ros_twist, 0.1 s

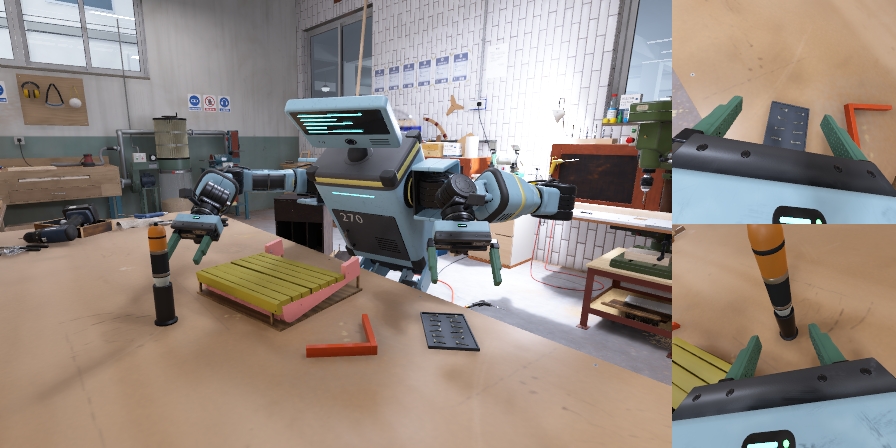R 773 -83 884, 74 38 -55, 48 -88 4, 66. L 515 495 884, 61 36 -70, 51 -86 0, 110. Base. Camera 1240 719 1153, -78 -59 -22, -60 80 0

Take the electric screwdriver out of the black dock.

right_twist: {linear: {x: 0.084, y: 0.062, z: -0.010}, angular: {x: 0.06, y: 0.06, z: -0.15}}
right_gripper: {position: 0.066}
left_twist: {linear: {x: 0.000, y: 0.000, z: 0.000}, angular: {x: 0.00, y: 0.00, z: 0.00}}
left_gripper: {position: 0.110}
cmd_vel: {linear: {x: 0.000, y: 0.000}, angular: {z: 0.00}}
